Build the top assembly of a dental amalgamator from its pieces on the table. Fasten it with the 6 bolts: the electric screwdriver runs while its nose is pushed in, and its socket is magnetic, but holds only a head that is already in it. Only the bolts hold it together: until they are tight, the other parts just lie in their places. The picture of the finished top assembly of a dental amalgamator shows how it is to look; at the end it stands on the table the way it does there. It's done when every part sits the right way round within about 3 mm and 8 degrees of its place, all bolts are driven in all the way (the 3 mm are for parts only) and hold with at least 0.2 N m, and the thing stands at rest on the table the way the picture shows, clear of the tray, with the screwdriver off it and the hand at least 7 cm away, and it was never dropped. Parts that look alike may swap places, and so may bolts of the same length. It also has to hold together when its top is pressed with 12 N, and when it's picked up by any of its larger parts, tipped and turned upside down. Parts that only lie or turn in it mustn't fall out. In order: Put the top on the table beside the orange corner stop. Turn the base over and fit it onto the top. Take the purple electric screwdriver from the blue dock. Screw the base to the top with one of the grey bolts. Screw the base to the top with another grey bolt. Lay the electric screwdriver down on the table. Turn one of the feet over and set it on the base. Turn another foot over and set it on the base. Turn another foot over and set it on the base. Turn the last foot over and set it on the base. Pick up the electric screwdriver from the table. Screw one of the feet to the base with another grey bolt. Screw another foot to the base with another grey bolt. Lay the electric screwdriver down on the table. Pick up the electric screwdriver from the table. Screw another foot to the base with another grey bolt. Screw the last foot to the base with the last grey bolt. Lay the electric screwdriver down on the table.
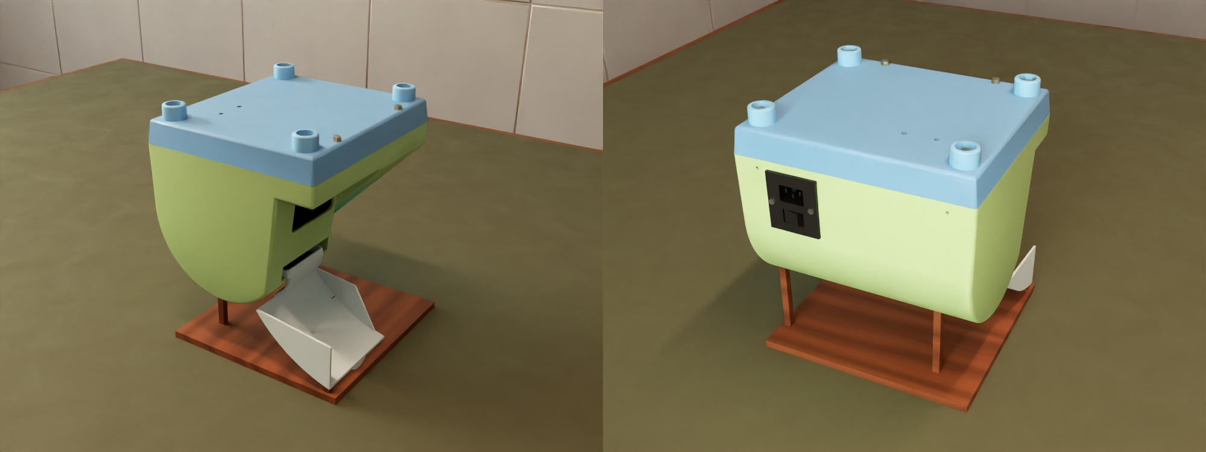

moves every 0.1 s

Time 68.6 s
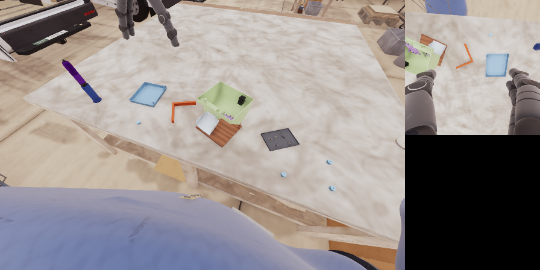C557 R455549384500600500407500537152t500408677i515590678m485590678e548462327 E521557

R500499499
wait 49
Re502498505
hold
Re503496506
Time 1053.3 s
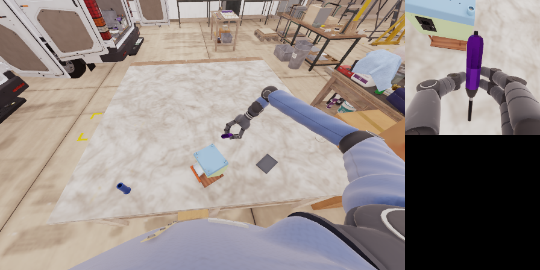C551 R547691404451586487449484584024t500477676i515523678m485523678e650608327 E496551

R517536523507498479500e484465536
R516538521507498478500e479476533
R514538518508498478500
R512537515508499479500
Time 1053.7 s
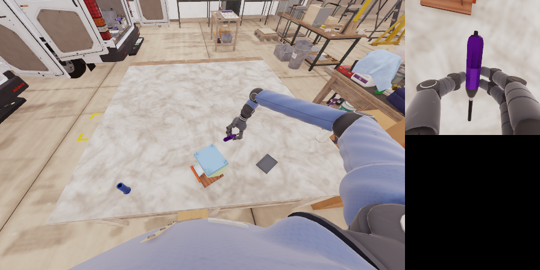C551 R556708414479597493442493581024t500477676i515523678m485523678e642598340 E496551

R509534512507499481500
R505530507505499486500
R502526503504499490500
R501521500503500494500e487508506
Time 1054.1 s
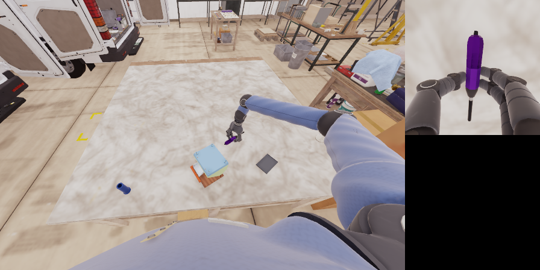C551 R560722418499600500441500581024t500477676i515523678m485523678e633602345 E496551

R497515499
R498508500
R499504499
hold
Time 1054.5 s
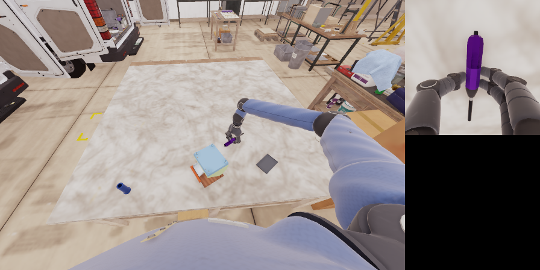C551 R560727419502600501441500581024t500477676i515523678m485523678e630604346 E496551

hold
hold
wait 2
R499498499
R499499499
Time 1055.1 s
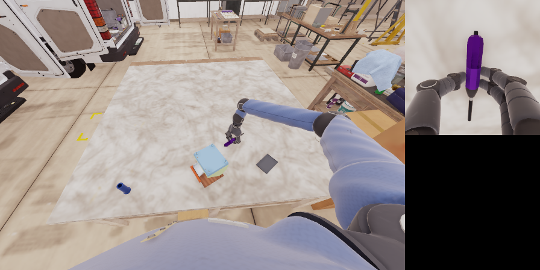C551 R560728419501600501441500581024t500477676i515523678m485523678e630604346 E496551

R500501499
R500502499
R500502499
R500502499
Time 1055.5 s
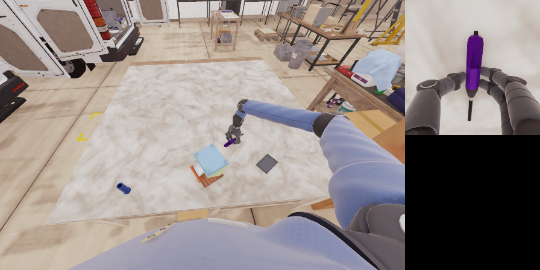C551 R560729419501600501441500581024t500477676i515523678m485523678e630605346 E496551

R499502499
R499497499
hold
hold
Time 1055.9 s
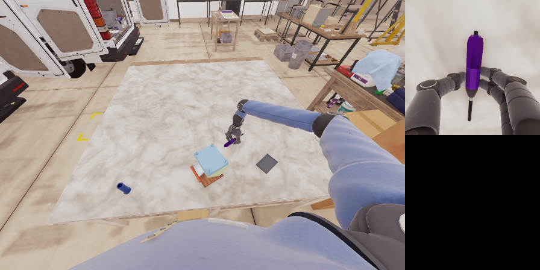C551 R560729419501600501441500581024t500477676i515523678m485523678e630605346 E496551

hold
hold
hold
R499498499t500516494i500487496m500486495
Rt500502500i500499500m500499500
